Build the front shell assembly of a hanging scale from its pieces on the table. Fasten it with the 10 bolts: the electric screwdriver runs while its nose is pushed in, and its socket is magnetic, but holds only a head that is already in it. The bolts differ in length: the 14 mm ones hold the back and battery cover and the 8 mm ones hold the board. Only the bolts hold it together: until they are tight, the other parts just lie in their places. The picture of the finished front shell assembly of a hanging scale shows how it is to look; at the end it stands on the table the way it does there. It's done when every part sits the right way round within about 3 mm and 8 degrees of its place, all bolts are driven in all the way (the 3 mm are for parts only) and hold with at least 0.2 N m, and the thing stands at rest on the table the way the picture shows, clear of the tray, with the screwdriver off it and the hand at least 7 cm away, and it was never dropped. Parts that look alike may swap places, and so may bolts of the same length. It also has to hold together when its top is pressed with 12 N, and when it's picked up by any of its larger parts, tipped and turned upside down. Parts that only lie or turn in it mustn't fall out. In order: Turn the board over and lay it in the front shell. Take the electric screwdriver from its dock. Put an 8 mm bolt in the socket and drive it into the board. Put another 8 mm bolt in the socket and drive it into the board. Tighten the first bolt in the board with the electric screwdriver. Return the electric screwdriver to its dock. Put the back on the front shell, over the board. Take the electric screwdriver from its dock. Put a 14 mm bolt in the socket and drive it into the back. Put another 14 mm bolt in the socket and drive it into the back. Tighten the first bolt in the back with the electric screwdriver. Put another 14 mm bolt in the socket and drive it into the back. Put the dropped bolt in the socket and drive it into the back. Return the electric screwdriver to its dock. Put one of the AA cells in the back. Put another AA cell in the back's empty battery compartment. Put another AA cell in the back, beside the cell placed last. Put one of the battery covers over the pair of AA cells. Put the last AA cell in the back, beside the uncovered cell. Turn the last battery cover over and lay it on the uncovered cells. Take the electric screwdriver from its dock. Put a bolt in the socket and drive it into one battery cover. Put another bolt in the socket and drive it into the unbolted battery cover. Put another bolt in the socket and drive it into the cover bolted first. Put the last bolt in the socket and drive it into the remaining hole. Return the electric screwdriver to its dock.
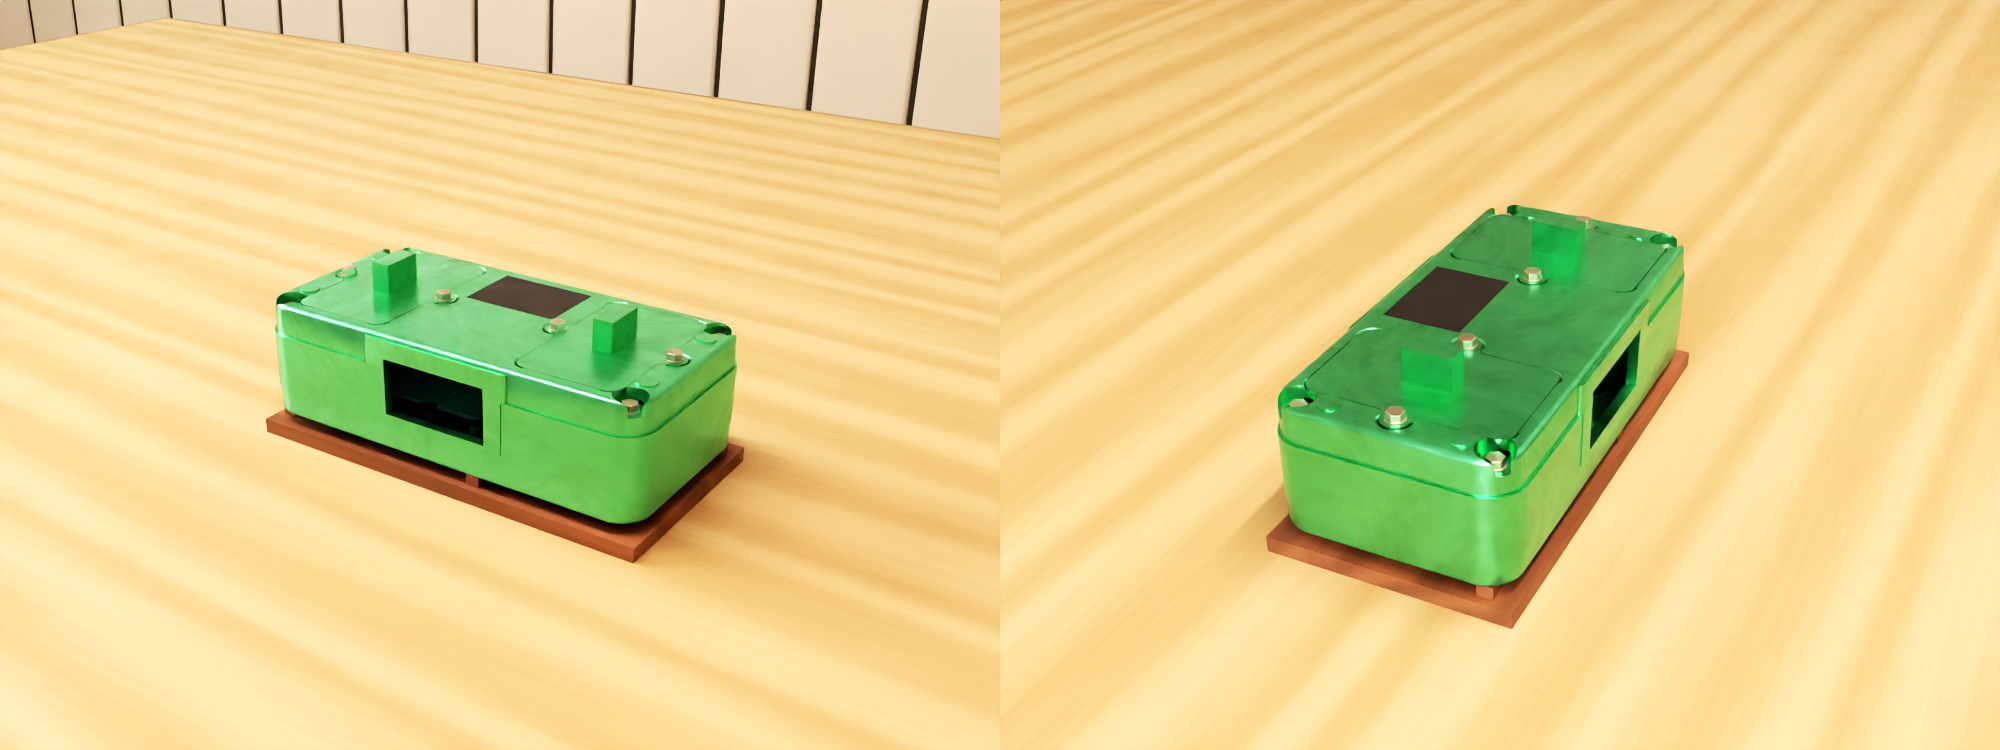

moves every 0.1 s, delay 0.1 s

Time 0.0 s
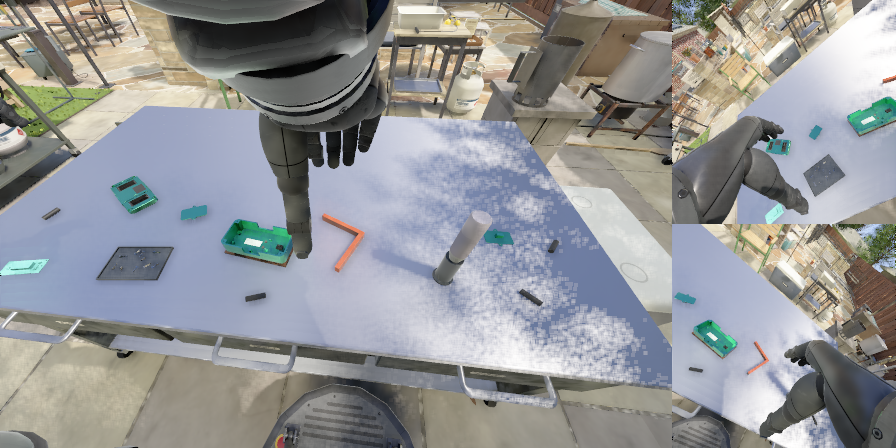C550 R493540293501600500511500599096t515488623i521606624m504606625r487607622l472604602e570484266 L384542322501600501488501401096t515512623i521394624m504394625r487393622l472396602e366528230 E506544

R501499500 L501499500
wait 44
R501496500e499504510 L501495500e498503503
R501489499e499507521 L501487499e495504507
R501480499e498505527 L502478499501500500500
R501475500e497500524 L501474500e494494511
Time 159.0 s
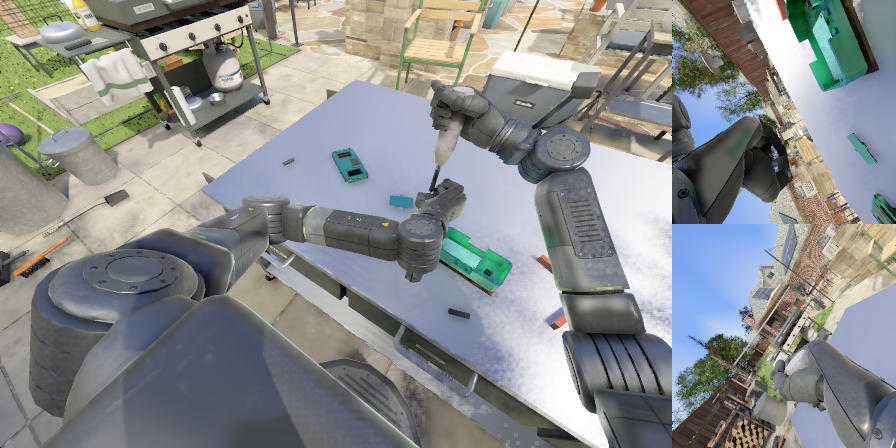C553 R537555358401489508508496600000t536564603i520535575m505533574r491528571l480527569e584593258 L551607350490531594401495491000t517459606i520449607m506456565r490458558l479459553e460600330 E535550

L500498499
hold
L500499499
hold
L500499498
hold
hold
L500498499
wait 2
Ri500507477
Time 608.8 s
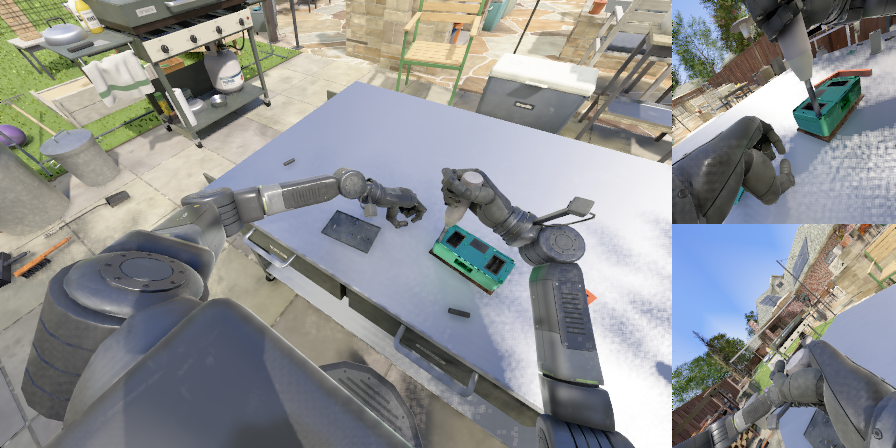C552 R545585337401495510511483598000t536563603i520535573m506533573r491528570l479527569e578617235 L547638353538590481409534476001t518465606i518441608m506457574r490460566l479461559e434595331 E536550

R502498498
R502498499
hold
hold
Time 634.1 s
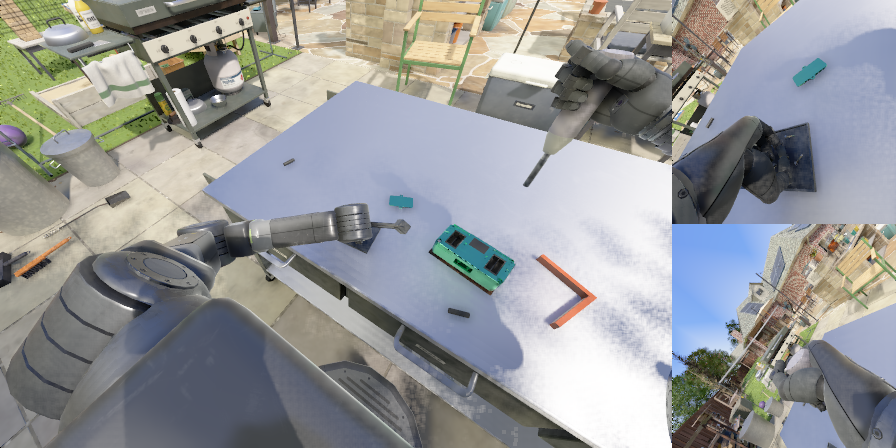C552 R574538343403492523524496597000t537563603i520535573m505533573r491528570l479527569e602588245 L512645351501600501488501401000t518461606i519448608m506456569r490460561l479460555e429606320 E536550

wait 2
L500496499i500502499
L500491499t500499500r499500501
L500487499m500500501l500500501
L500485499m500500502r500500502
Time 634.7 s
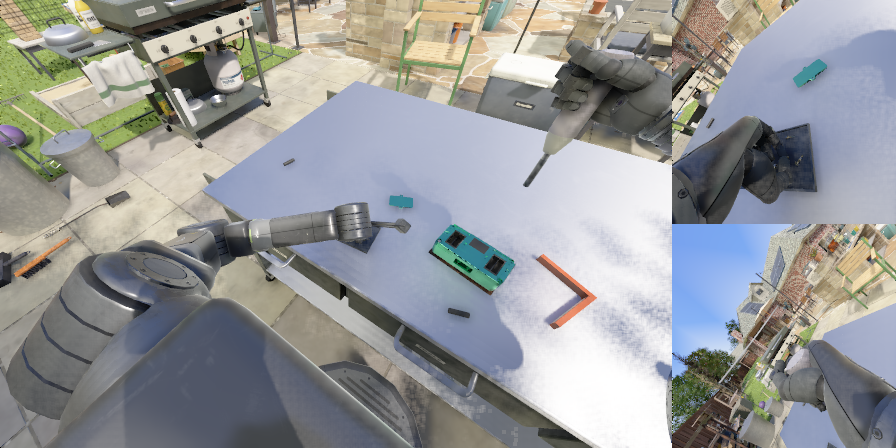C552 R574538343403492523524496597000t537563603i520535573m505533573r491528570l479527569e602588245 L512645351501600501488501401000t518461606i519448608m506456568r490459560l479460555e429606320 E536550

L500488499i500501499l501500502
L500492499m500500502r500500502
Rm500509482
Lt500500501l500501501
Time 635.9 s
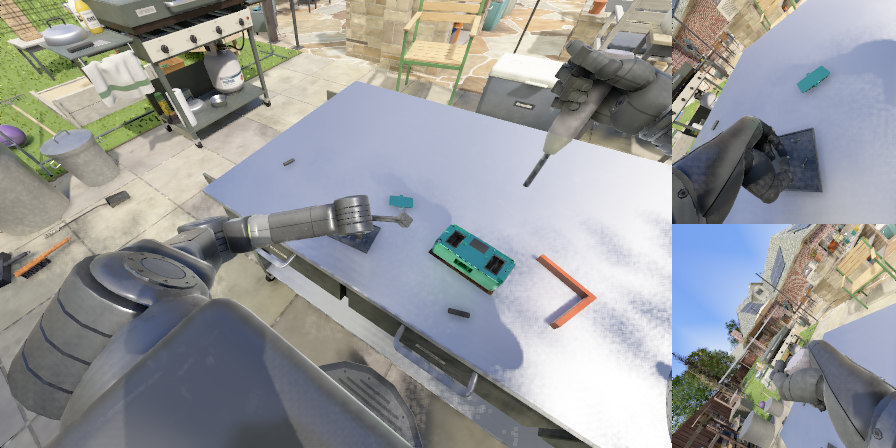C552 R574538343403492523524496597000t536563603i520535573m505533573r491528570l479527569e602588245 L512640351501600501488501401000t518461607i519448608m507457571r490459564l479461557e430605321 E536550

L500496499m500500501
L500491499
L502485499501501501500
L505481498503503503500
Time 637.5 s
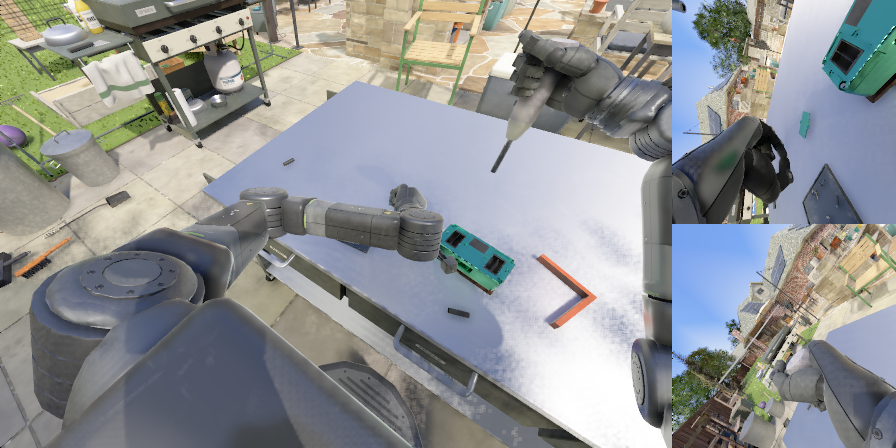C552 R559537355403492523523496597000t537563603i520535573m505533573r492528570l479527569e594586254 L534621350462577552433516428000t518461606i519448608m507457572r490459564l479461557e461596333 E536550

R455500529e476489523 L522487497513516516500
R461509520e485493513 L522487496513517517500
R473519507e499500500 L521488497512517517500
R488527490e509512487 L521488498512516516500
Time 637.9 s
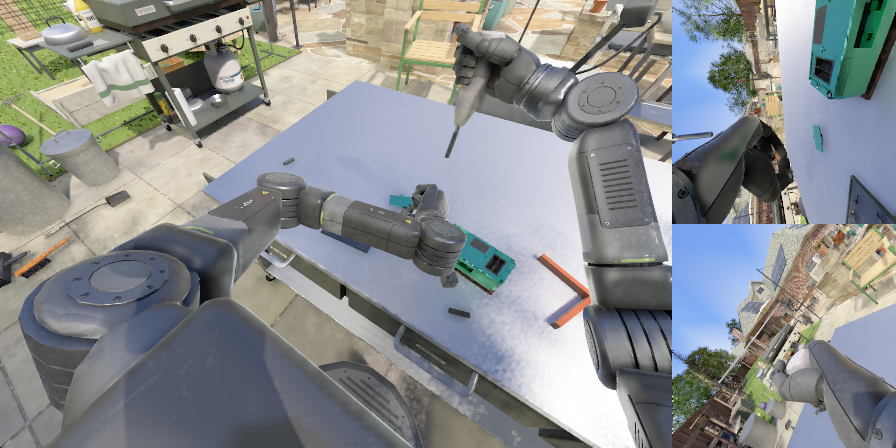C553 R541539367403493523523496597000t537563603i520535573m505533573r491528569l479527569e585582263 L543616350461556573415509447000t518461606i519448608m507457572r490459564l479461557e470590335 E536550

R500532480 L519490498511514515500
R504531477 L516491498510512513500
R503527481 L512493498507510509500
R500521488e502515488 L507495499504506506500
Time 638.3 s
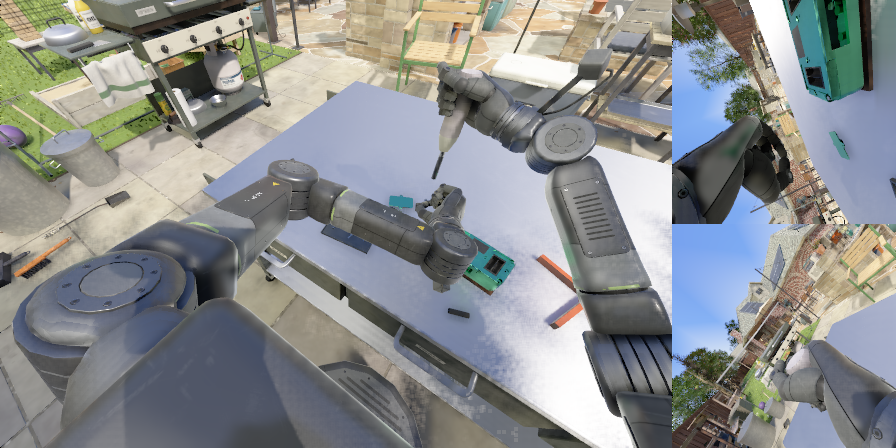C552 R539551362403492524524496597000t537563603i520535573m505533573r491528569l479527569e588590257 L550612350467536587406496466000t518461606i519448608m507457572r490459564l479461557e475584336 E536550

R499513495 L503497500502503503500
R499505498 L501498500
hold
hold
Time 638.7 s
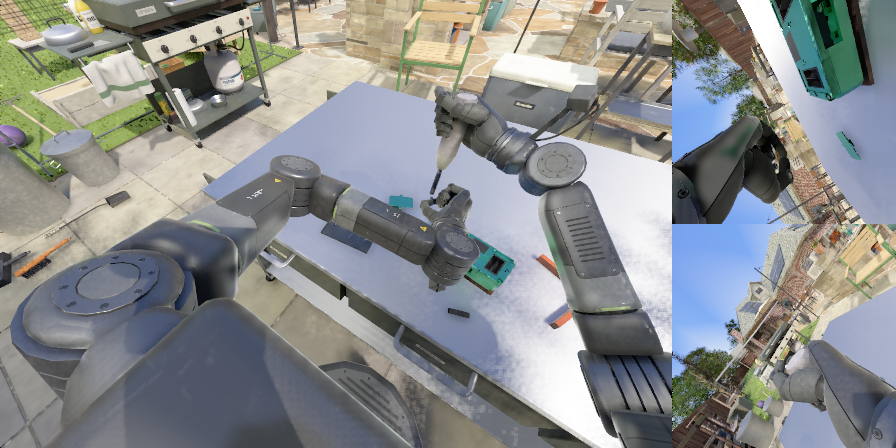C552 R539558359403492524524496597000t536563603i520535573m505533573r491528569l479527569e588595253 L553610350470530590405492471000t518461606i519448608m507457572r490459564l479461557e476583337 E536550

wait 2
Rr499512481
E490496
E466488
E438478
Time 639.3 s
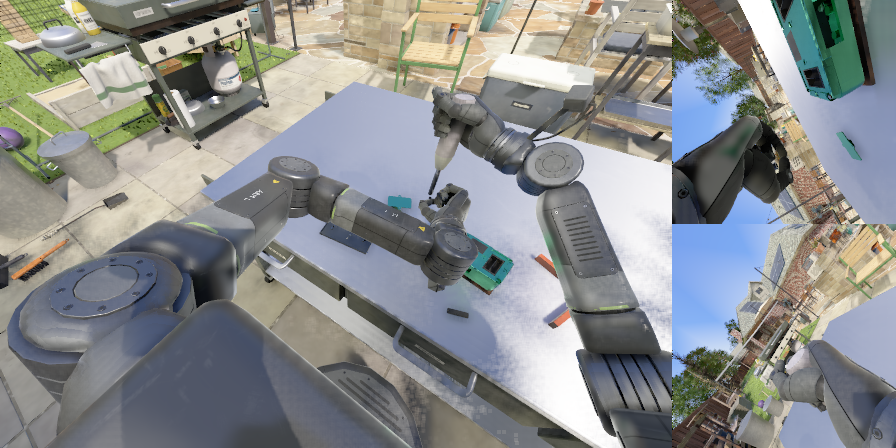C552 R537558360403492522522496598000t537563603i520535573m505533573r491528569l479527569e587595255 L551611351468531590405492469000t518461606i519448608m507457572r490459564l479461557e474583336 E535549

E420471
E423473
E447481
hold
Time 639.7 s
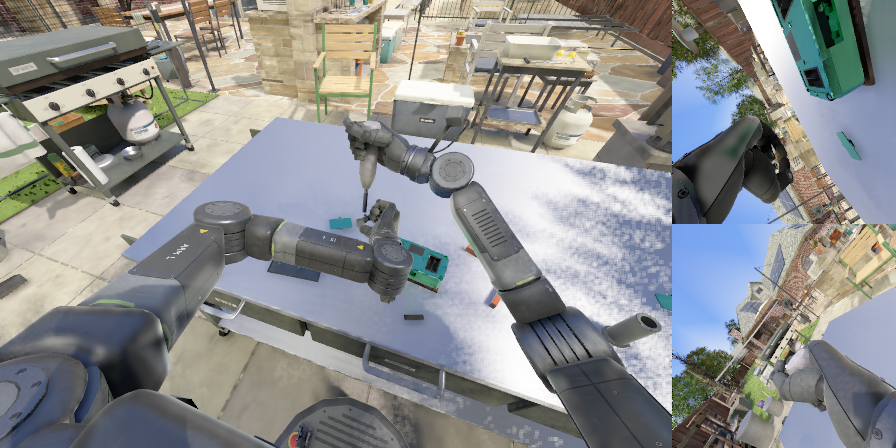C546 R496560364401492491492496600000t537563603i520535573m505533573r491528569l479527569e576597279 L512612360443531576419492442000t518461606i519448608m507457572r490459564l479461557e443585322 E517543

hold
hold
hold
hold
hold
hold
Rr498512481
hold
hold
hold
hold
hold
hold
hold
hold
hold
hold
Rr499512481
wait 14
Rr498512481
hold
hold
hold
R500498498500499499500 L500499498500501500500
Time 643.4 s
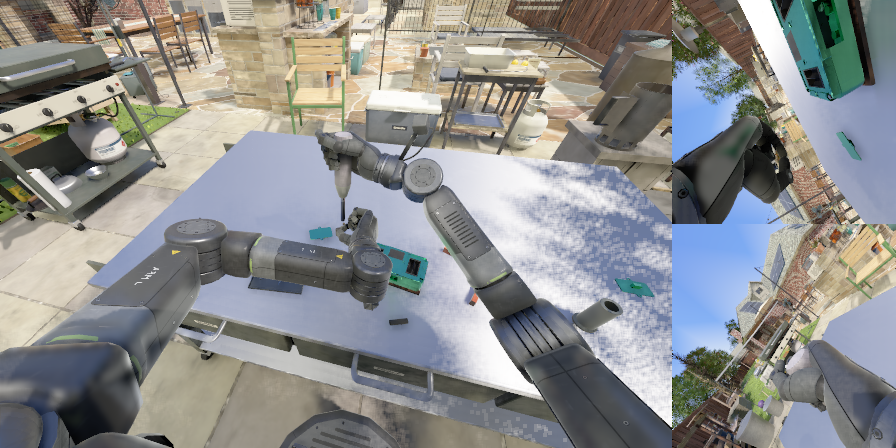C545 R488560363401492485486496599000t536563603i520535573m505533573r491528569l479527569e573597283 L504613360438531573422492437000t518461606i519448608m507457572r490459564l479461557e438585319 E514542

R500498498500498500500 L500499498500502500500
R501498498500496500500 L499498498500504500500
R501498497500494500500 L498498498500506500500
R501497497500493500500 L498498498501507499500
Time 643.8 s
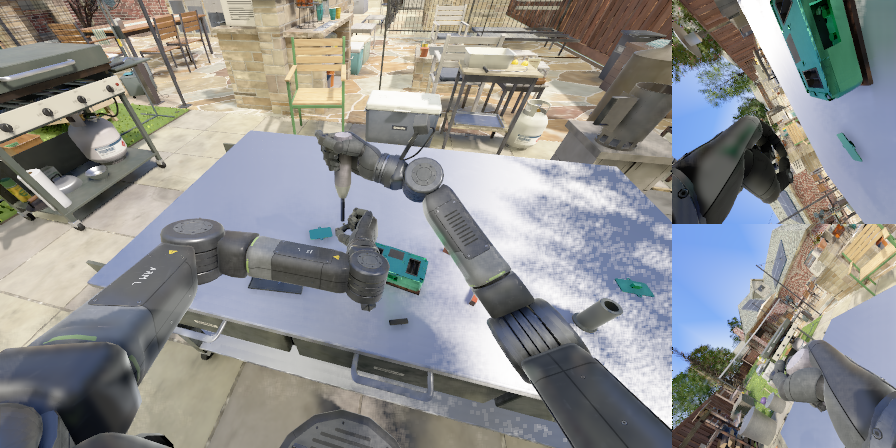C545 R488560363402492482482497598000t536563603i520535573m505533573r491528569l479527569e572597283 L504613360441531575420492440000t518461606i519448608m507457572r490459564l479461557e436585318 E514542

R500497496500493500500 L498498498501506499500
Rr499512481 L499498498500504499500
L500498499
L501498499500501500500
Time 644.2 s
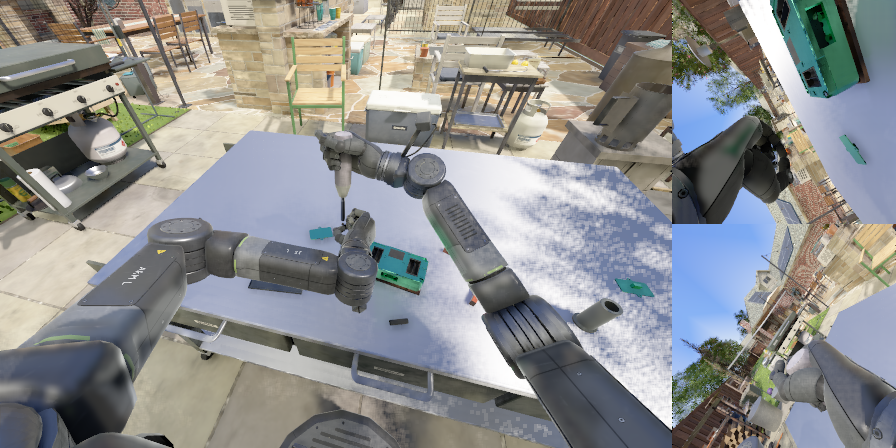C545 R488560362404491475475497597000t536563603i520535573m505533573r491528569l479527569e570597284 L503613359447531579416493446000t518461606i519448608m507457572r490459564l479461557e432584318 E514542

hold
hold
L500499499
Rl499514477
hold
hold
hold
hold
Rl499513477
hold
hold
hold
Rr498512481
hold
hold
hold
Rl498513477
hold
hold
hold
hold
hold
hold
Rr499512481
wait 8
Rl499513477
Li500502499
L500498500t500498499i501504498m500499499r500500499
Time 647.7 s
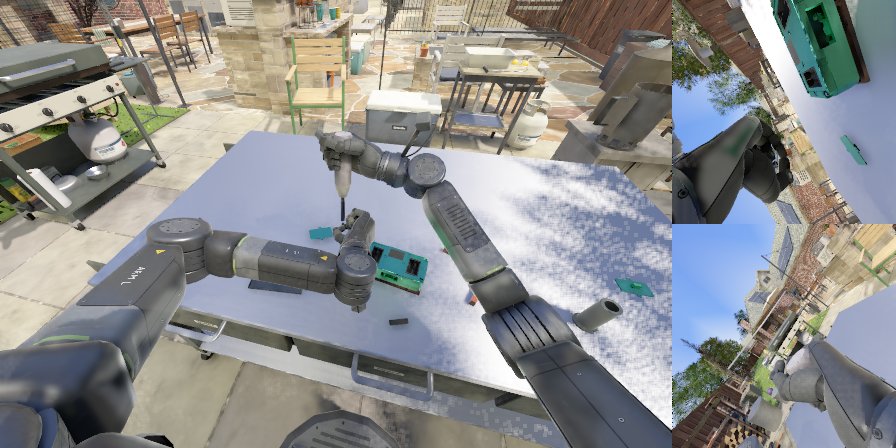C545 R488560362404491475475497597000t537563603i520535573m505533573r491528569l479527569e570597284 L503613360448531579416493447000t518461606i519448608m507457572r490459564l479461557e431584318 E514542

L500497502t500497499m500500497r500500497l500499498
L500496503m500500497
L501496501m500500497r500500497l501499498
L501496500m500500497r500499497l500499498
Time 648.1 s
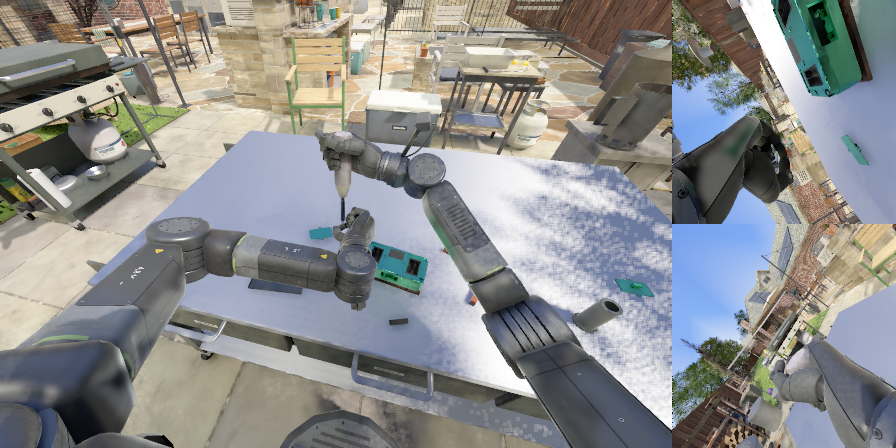C545 R488560362404491475475497597000t537563603i520535573m505533573r491528569l479527569e570597284 L503612361448531579416493447000t518461607i520449608m507457569r490459562l478460556e431584318 E514542

L500497499
L500497499m500499498l500500498
hold
hold
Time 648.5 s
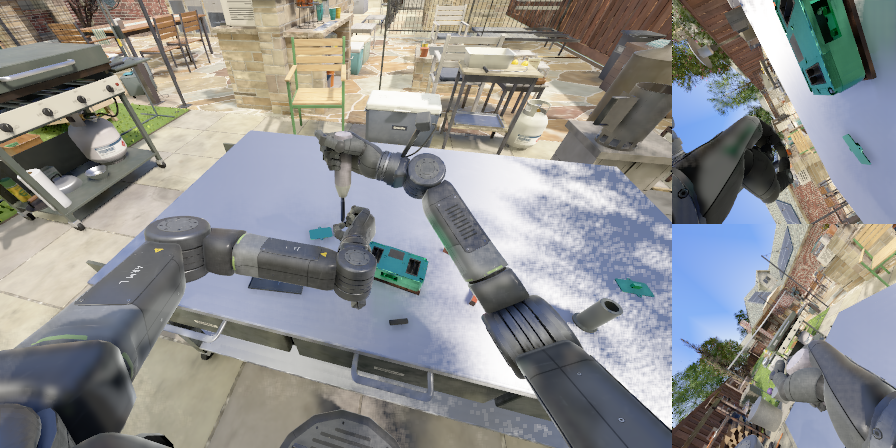C545 R488560362404491475475497597000t537563603i520535573m505533573r491528569l479527569e570597284 L503611361448531579416493447000t518461607i520449608m507456566r490458559l478459554e431583318 E514542

hold
Rr498512481 L500498499i500504497
R501498498501499499500
hold
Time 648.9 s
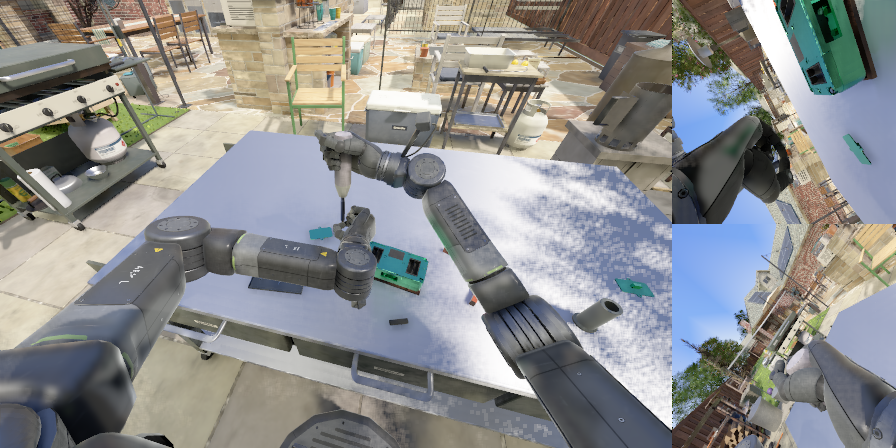C545 R488560362404491475475497597000t537563603i520535573m505533573r491528569l479527569e570597284 L503611361447531579416493447000t518461607i519449608m507456566r490458559l478460553e431583318 E514542

L501498499
hold
L502498499
L501499499
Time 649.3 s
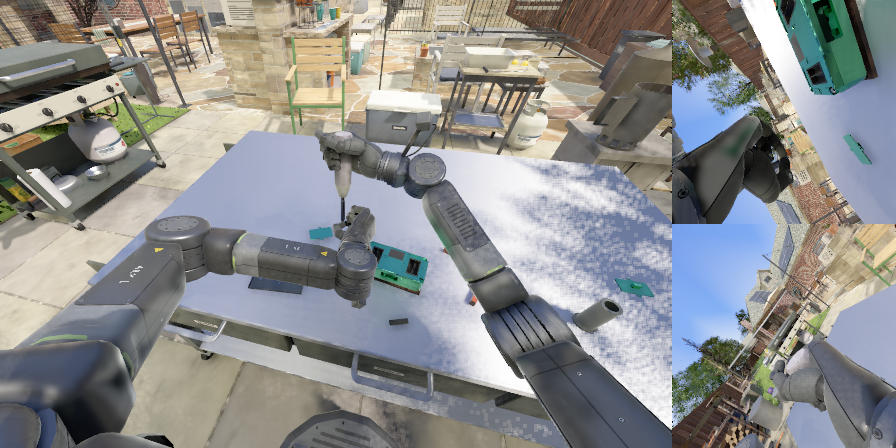C545 R488560362404491474474496596000t537563603i520535573m505533573r491528569l479527569e570597284 L503611361447531579416493447000t518461607i519449607m507456566r490458559l478460553e431583318 E514542

L500500500t500496498i500502499r500500499
hold
L500499499
L500498498
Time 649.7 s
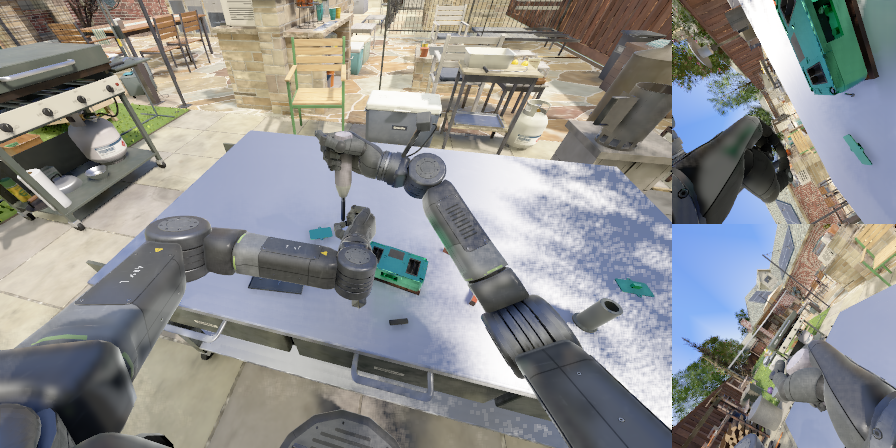C545 R488560362404491474474496596000t536563603i520535573m505533573r491528569l479527569e570597284 L504611361447531579416493447000t517460606i519449607m507456566r490458558l478460553e431583318 E514542

Ll500499500
hold
hold
hold
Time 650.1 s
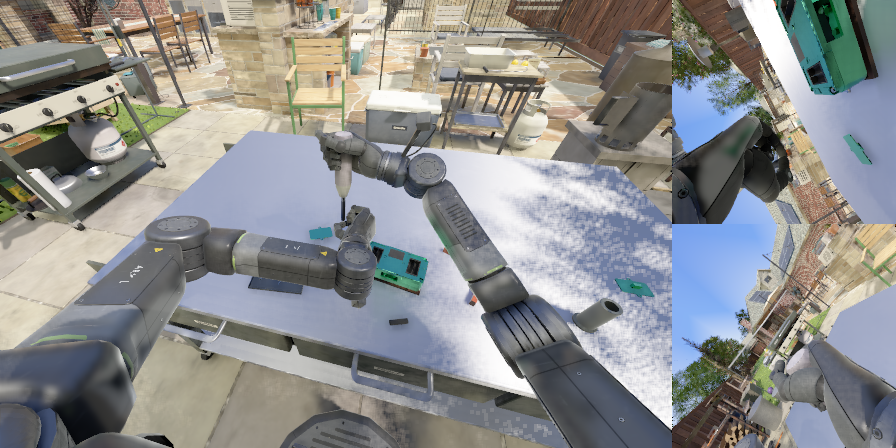C545 R488560362404491474474496596000t536563603i520535573m505533573r491528569l479527569e570597284 L503611361448531579416493447000t517460606i519449607m507456566r490458558l478459552e431583318 E514542

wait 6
Rr499512481
L500499498
R500498499
L500500499
Le500497501
hold
hold
hold
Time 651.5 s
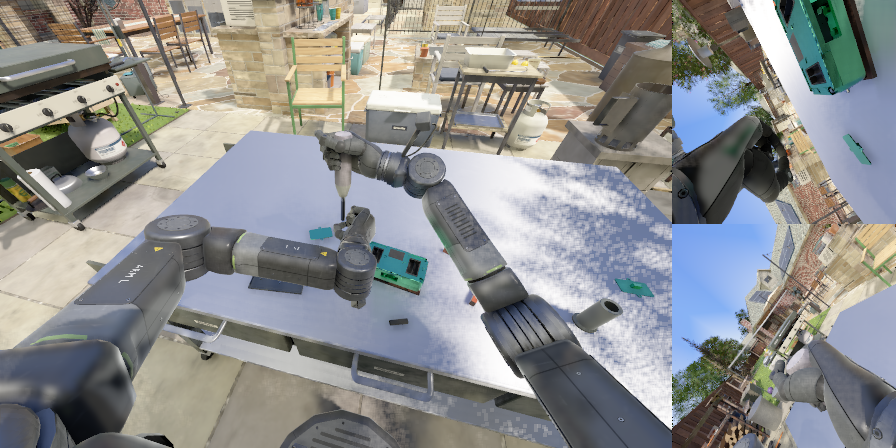C545 R488560362404491474474496596000t537563603i520535573m505533573r491528569l479527569e569596285 L503611361448531579416493447000t517460606i519449607m507456566r490458558l478459553e431583319 E514542

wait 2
Lt501497498
L500500498t500498499i500502500r500500501l501501501
L501501497t500499499i500501500m500500501r500500502
L501502496m500501502l501501502
L501502496m500501503r500501502l500500502
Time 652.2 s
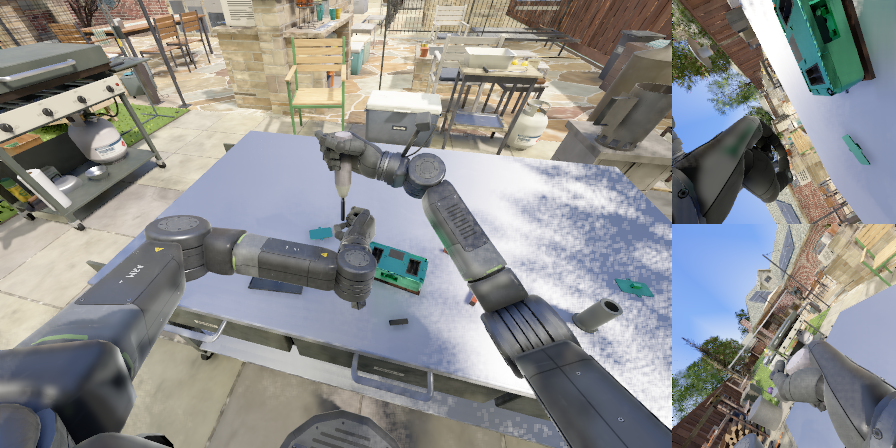C545 R488560362404491474474496596000t537563603i520535573m505533573r491528569l479527569e569597285 L504612361448531579416493447000t517460606i519449608m507456566r490458559l479460553e431583319 E514542

Lm500500503r500501502l500500502
L500500498m500500503r500501502l500500502
Lr500500502l500501502
Lt500499500
Lm499500501r500500501
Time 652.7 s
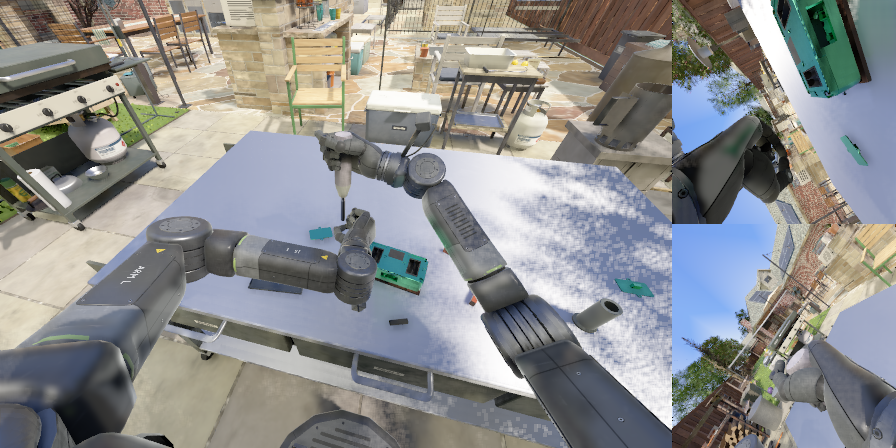C545 R488560362404491474474496596000t537563603i520535573m505533573r491528569l479527569e569597285 L503613360448531579416493447000t517461606i519449607m507457570r490459562l479460557e431584318 E514542

Rr498512482 Lr500500501
Lm500500501
Ll500500501
Rl498513477 Lm500500501
hold
hold
hold
hold
hold
hold
hold
Rr499512482
Rl499513477
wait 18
Rr498512481
hold
hold
hold
hold
hold
hold
hold
hold
hold
hold
hold
Rr499512481
hold
hold
hold
hold
hold
hold
hold
hold
Rm499509482
hold
hold
hold
hold
hold
Rm500509482
hold
hold
hold
hold
hold
Rr498512482
hold
Lt501500499i500499500m500499501r500500501
Lt500502499i499496500m500499502r500500502l501500501
Lt500504499i499493500m500500502
Lt500504500i499493500m500500502l500500501
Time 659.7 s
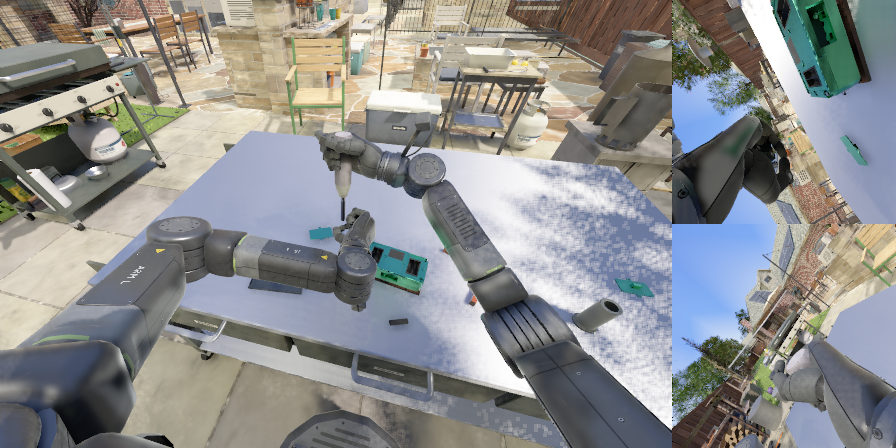C545 R488560362404491474474496596000t536563603i520535573m505533573r491528569l479527569e569597285 L503613360448531579416493447000t517462606i519446607m506456573r490459565l479461558e431584318 E514542

Ll500500501
hold
hold
hold
hold
hold
Rr499512482
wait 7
R500497499 L501500498
R500495499 L502503496
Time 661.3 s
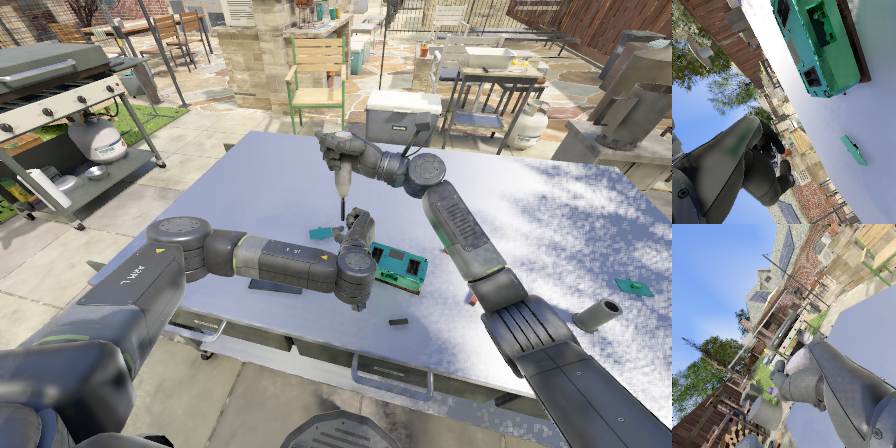C545 R488560362404491474474496596000t537563603i520535573m505533573r491528569l479527569e569597285 L503613360448531579416493447002t517465606i518441608m506456574r490459566l479461560e431584318 E514542

R500491500 L504501488500499500500
R500487501 L505496479500496501500t500499500
R500484502 L497493475498492498500i500501500
R499483504 L483495478496487494500
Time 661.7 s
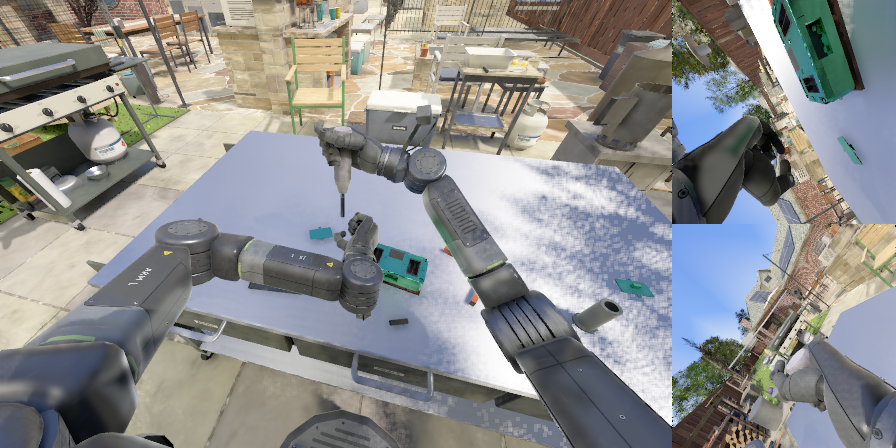C545 R488558363404491474474496596000t537563603i520535573m505533573r491528569l479527569e569595285 L504613356446531578417493445002t517465606i518441608m506456574r490459566l479461560e434585318 E514542

R496481508 L470501486493486488500e484507494
R494479511 L463507494490487483500
R499478510500501499500 L458510500488487480500
R509480507500502499500 L457512502488487478500
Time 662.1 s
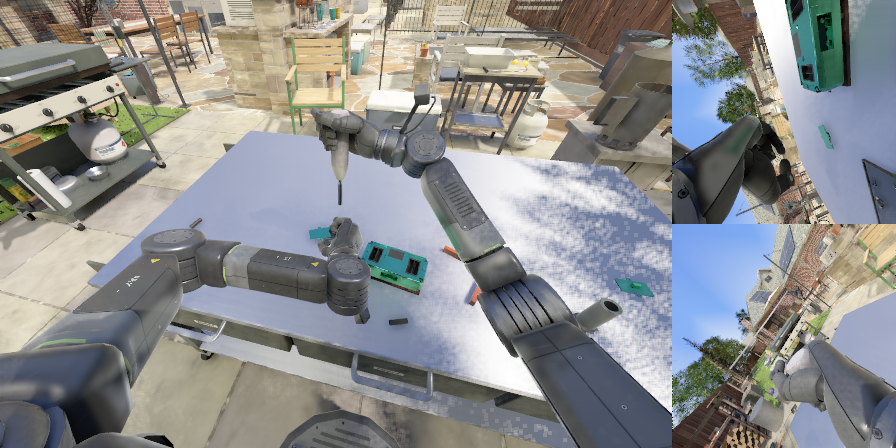C545 R486550367404491473474496596000t537563603i520535573m505533573r491528569l479527569e567589289 L492615350440550562428500430001t518464606i518441608m506456574r490459566l479461560e428588316 E514542

R521484502500503499500e516491501 L458512503488488478500
R530488498500503499500 L459514503488488478500
R535491495500503499500r498512481 L458514503488488478500e449492473
R535491494500503499500 L457514502488488478500
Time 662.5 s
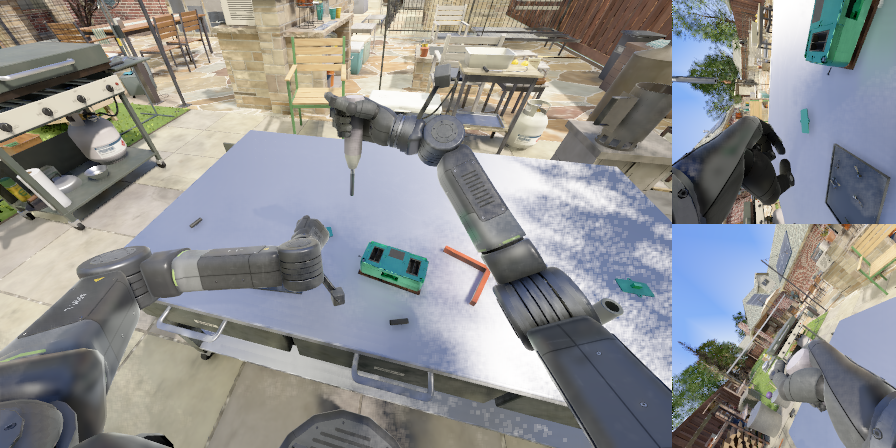C545 R495544368403491477477497597000t537563603i520535573m505533573r491528569l479527569e572586290 L475621351451577541443507418001t518464606i518441608m506456574r490459566l479461560e409590307 E514542

R535491494501503499500 L456513501488488478500
R536491495501503499500 L457514500488488478500
R535491495500502499500 L458513500488488478500
R533492494500502499500e522497493 L458514501488489478500
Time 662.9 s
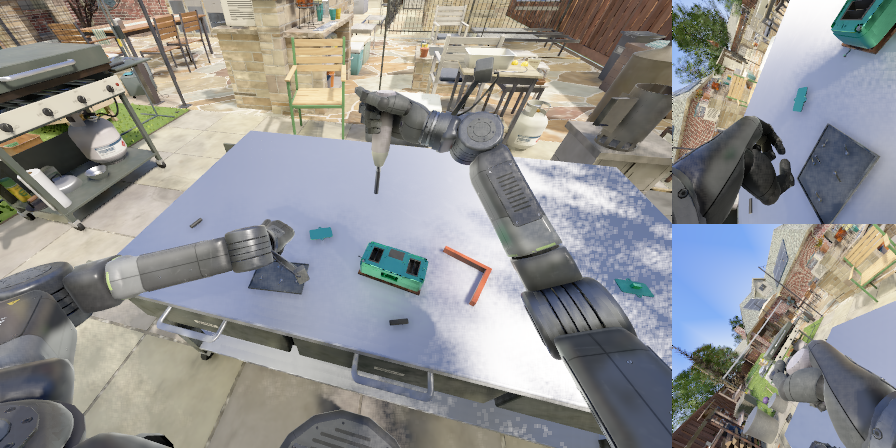C545 R509542367402492482482497598000t536563603i520535573m505533573r491528569l479527569e581586287 L459628351472594520459507409001t518464606i518441608m506456574r490459566l479461560e389584294 E514542

R527493494501502499500 L462513501490490480500
R522494495501502499500 L467512501491491484500
R515495496500501499500 L477507500494494488500
R511497497 L485505500496496492500
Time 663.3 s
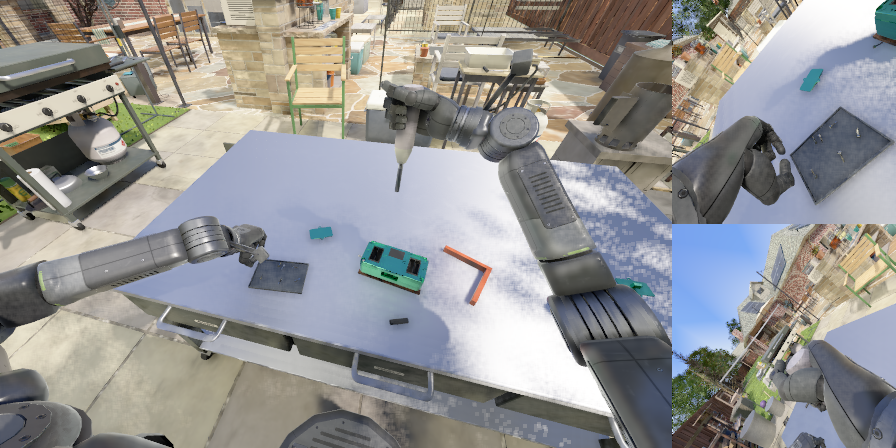C545 R519539365402492484485496599000t536563603i520535573m505533573r491528569l479527569e589586284 L445633352495600504473502404001t518464606i518441608m506456574r490459566l479461560e376575282 E514542

R506498498 L493501500498498496500
L498500499
Rr499512482
hold
